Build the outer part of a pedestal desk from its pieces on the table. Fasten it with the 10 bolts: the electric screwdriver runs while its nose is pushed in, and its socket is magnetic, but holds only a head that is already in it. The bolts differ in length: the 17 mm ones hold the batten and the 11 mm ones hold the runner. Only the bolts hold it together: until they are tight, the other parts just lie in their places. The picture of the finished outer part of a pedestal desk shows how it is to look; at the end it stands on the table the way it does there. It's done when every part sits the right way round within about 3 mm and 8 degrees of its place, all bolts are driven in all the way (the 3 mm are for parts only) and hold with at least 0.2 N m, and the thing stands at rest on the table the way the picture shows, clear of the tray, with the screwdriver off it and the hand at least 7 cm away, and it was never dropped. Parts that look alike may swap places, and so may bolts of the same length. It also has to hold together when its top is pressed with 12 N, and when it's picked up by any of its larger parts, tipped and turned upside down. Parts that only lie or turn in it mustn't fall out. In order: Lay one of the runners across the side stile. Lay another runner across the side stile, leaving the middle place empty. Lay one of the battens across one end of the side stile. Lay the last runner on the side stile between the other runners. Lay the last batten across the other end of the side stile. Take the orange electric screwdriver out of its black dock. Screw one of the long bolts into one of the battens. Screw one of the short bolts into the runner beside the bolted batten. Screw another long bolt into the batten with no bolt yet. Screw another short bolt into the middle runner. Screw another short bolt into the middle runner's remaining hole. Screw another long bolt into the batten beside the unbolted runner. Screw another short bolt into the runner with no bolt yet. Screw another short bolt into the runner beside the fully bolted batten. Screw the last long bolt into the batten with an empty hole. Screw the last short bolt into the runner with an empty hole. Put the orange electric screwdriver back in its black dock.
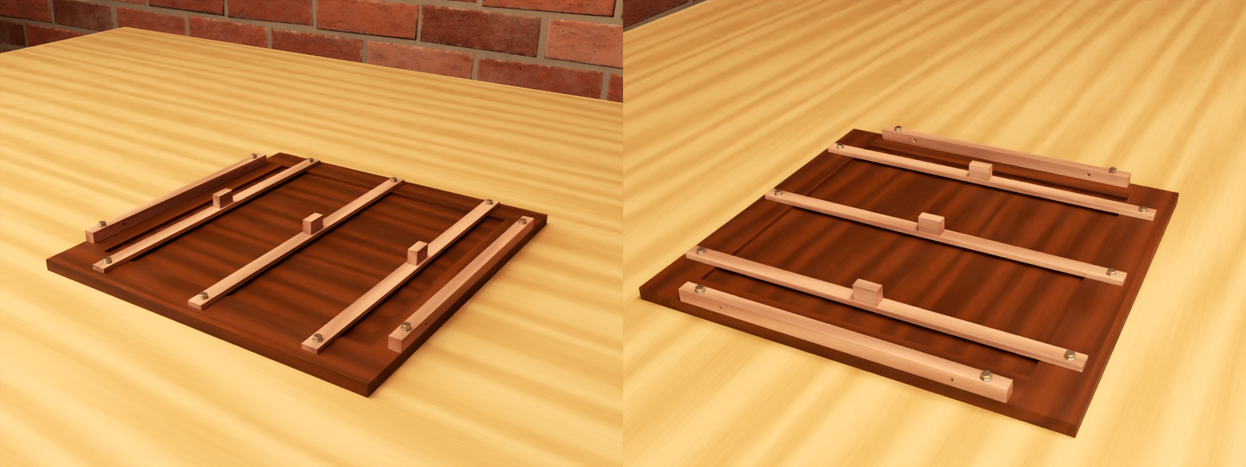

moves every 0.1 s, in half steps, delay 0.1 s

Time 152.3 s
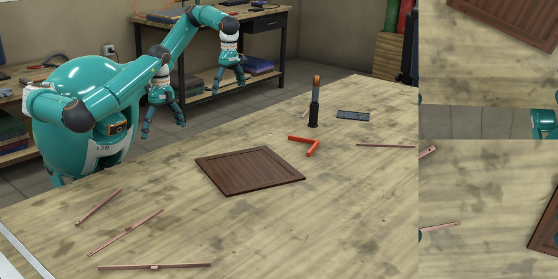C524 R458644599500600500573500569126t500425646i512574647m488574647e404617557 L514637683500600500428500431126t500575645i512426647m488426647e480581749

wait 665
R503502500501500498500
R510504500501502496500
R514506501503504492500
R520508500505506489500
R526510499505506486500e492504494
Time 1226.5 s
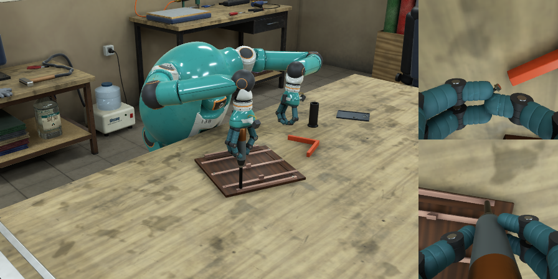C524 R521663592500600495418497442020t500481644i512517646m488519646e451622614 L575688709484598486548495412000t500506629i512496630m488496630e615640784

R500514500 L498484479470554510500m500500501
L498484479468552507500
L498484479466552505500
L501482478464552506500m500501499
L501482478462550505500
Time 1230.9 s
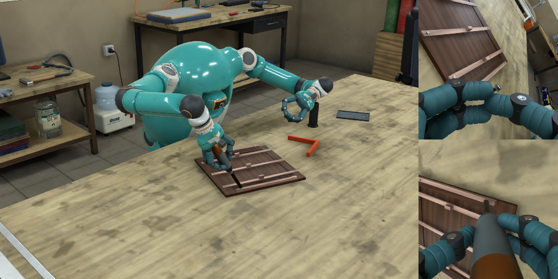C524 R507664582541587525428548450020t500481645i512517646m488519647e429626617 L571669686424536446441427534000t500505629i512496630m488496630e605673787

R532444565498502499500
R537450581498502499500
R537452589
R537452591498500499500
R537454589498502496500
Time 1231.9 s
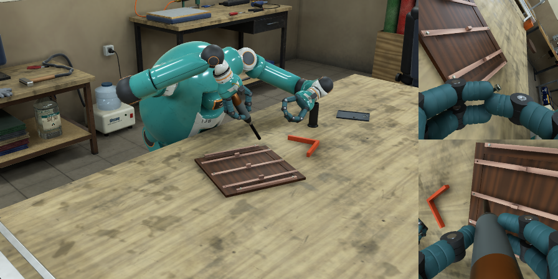C524 R525638623544587521429549450020t500481645i512517646m488519647e431618617 L571669686424536446441427534000t500505629i512496630m488496630e605673787

R540468591500502497500
R540472591500502497500
R539476593
R539476590498500499500
R538478584e566474508
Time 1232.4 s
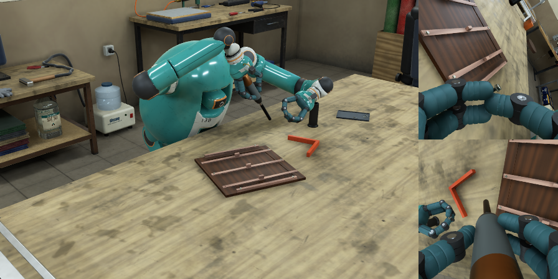C524 R536630649546586520429549450020t500481645i512517646m488519647e446613616 L571669686424536446441427534000t500505629i512496630m488496630e605673788

R535482582500502497500
R533488581500502497500
R532494575
R532502565498500499500
R524510545
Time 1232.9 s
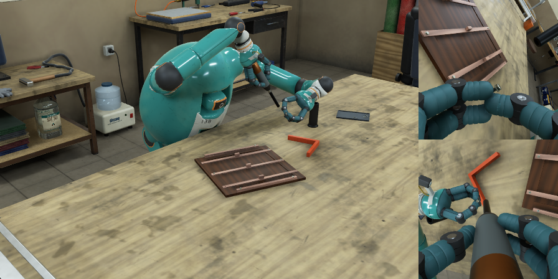C524 R546626671548586518429550450020t500481645i512517646m488519647e465607619 L571669686424536446441427534000t500505629i512496630m488496630e606674787

R513518519
R505516504
R500508500
hold
hold
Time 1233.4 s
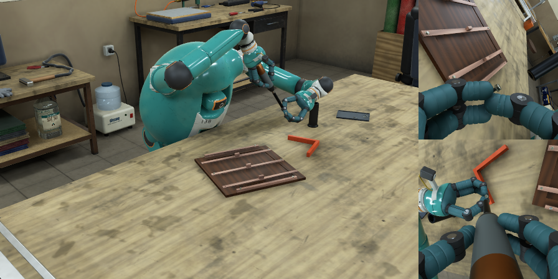C524 R550630677548586517429550450020t500481645i512517646m488519647e470607620 L571669686424536446441427534000t500505629i512496630m488496630e606674787

hold
hold
hold
hold
hold
hold
hold
hold
hold
hold
hold
hold
hold
Rm500484494
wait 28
Ri500487496
hold
hold
Ri500487495
hold
hold
hold
hold
Rt500517494
hold
hold
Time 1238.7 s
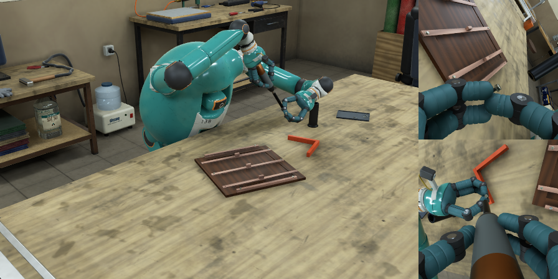C524 R550630677548586517429550450020t500481645i512517646m488519647e470607620 L571669686424536446441427534000t500505629i512496630m488496630e606674787

hold
Rt500517493
hold
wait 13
R504498501502504501500
R507498500503508507500
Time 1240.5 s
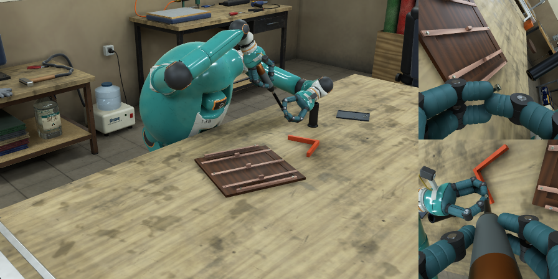C524 R550630677548586517429550450020t500481645i512517646m488519647e470607620 L571669686424536446441427534000t500505629i512496630m488496630e606674787

R514498501503512512500
R522498501507518517500
R529498504510526524500
R533498506510530527500
R531498505510526524500
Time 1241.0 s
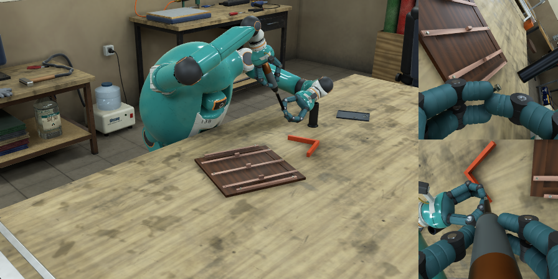C524 R556630677536592516414539467020t500481645i512517646m488519647e479604624 L571669686424536446441427534000t500505629i512496630m488496630e606674787

R526498502508522520500
R517498500505516514500 L500500500
R509498501503510507500
R502498501500504503500
R500498500
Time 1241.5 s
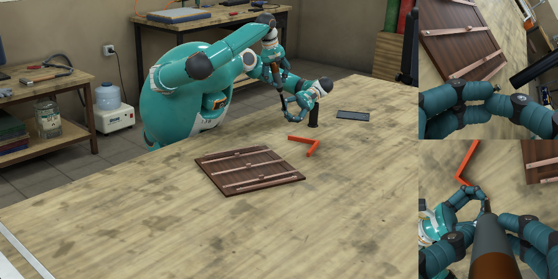C524 R561630678526595516406528483020t500481645i512517646m488519647e488602630 L571669686424536446441427534000t500505629i512496630m488496630e606674787

hold
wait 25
L499498502
L496492502
L496490502
L497490500
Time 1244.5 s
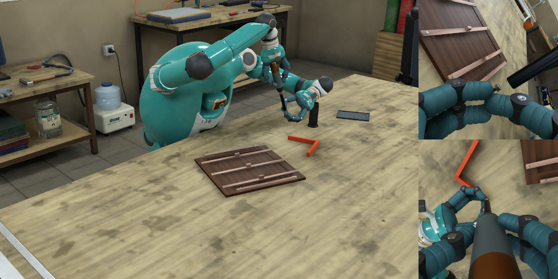C524 R561630678526595516406528483020t500481645i512517646m488519647e488602630 L570668686424536446441427534000t500505629i512496630m488496630e606673788

L498492499
L497494498
L497494498
hold
Li500501500
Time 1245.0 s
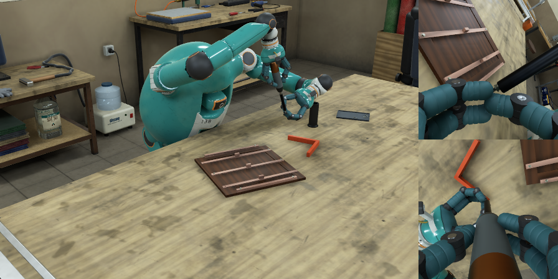C524 R561630678526595516406528483020t500481645i512517646m488519647e488602630 L570666686424536446441427534000t500505629i512496630m488496630e606673787

L500498503
L499498502
L496500499
L497500498
L501500496
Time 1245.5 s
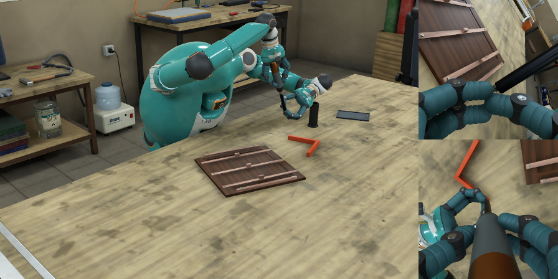C524 R561630678526595516406528483020t500481645i512517646m488519647e488602630 L569666686424536446441427534000t500506629i512496630m488496630e606673787

L504500495
L504500498
L503498502
L501496506
L498498503
